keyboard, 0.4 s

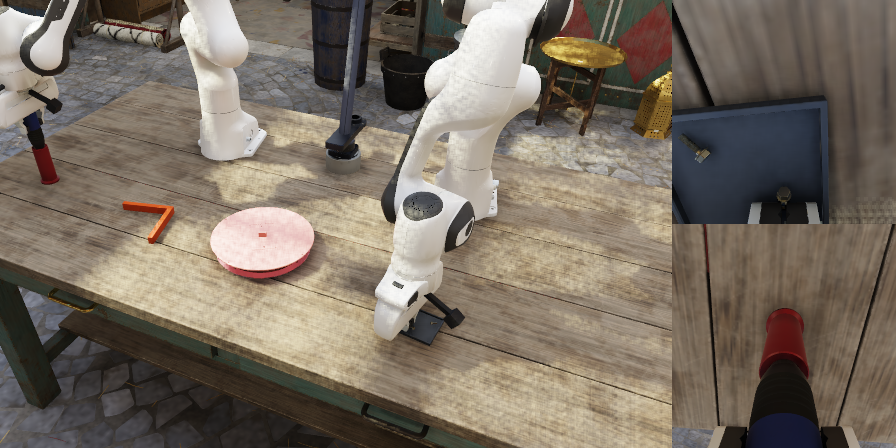R -769 674 1335, 1 100 1, -32 1 -95, 37. L 157 826 804, 0 100 0, -60 0 -80, 3. Camera 1603, 1 59 81, 100 -2 0

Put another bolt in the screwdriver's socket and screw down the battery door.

R> d1 r21 s2 x36 L> a1 r22 w2 i1 q3 j1 z3
